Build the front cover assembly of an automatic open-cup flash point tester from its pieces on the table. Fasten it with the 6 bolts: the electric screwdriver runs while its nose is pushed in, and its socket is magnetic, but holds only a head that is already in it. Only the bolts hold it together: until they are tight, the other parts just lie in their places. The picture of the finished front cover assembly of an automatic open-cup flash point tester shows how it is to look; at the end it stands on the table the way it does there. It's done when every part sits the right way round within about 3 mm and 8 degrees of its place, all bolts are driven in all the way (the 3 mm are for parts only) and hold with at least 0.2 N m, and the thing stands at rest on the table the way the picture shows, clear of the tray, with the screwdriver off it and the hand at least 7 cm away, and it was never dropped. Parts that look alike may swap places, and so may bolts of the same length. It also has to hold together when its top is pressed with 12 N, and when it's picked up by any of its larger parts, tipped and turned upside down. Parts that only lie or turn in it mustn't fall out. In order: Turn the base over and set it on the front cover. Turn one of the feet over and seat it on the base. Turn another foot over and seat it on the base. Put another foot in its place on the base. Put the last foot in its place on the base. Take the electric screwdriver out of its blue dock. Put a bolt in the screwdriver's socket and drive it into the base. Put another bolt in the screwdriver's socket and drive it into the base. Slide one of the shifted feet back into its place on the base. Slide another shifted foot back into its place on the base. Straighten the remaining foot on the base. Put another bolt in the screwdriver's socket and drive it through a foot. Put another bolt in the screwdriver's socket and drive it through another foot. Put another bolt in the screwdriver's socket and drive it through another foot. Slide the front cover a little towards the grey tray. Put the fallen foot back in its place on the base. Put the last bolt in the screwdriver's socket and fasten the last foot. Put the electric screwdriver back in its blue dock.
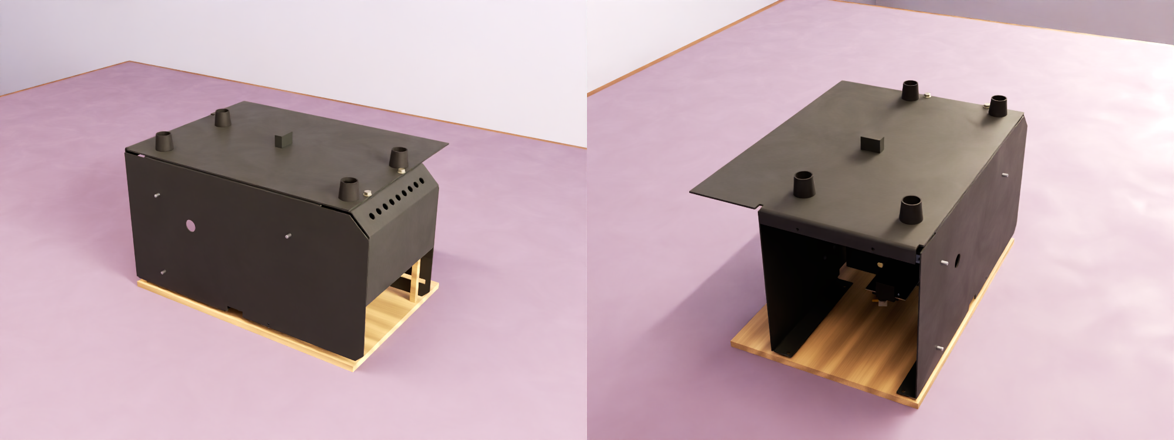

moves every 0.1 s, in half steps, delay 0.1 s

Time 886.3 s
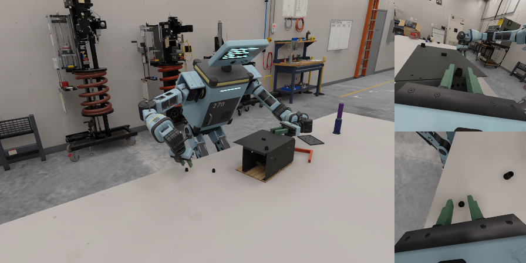C520 R482647527522586545589500455034e430584566 L596614552407499464464500593028e638617648

L498500499500502500497
hold
L500500500500500500497
hold
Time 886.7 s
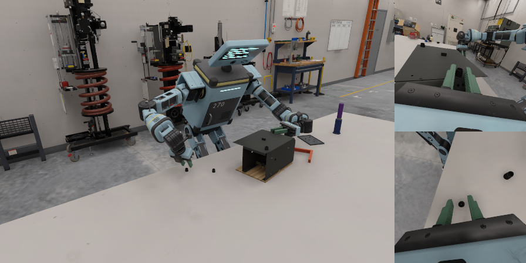C520 R482647527522586545589500455034e430584566 L596614552406499465465500594022e638616648

L500500500500500500497
L500500500
L500500500500500500497
hold
L500500500500500500497
hold
L500500500500500500497
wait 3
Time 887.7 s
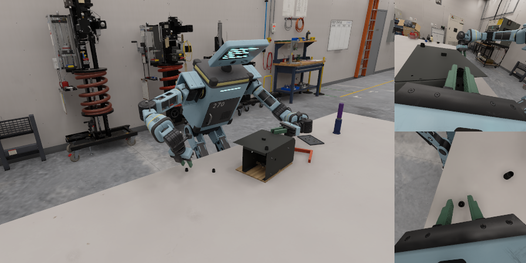C520 R482647527522586545589500455034e430584566 L596614552406499465465500594016e638617648

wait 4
L500498500
hold
L499498497
L498500496
hold
